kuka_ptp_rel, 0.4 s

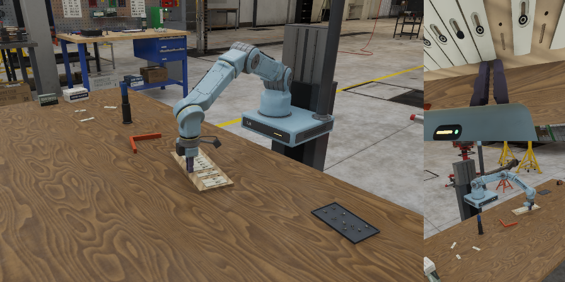R joints -21 64 -11 58 -8 69 7, 708 195 25, 0 0 -100, 26 97 0, 8. Torso joints 455. Base. Camera 1269 995 551, -58 -71 -40, -78 63 0

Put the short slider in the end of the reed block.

PTP_REL {A1 -0.06, A2 -1.13, A3 -0.15, A4 -0.14, A5 -0.61, A6 1.55, A7 -0.45}
GRIP(8.9)
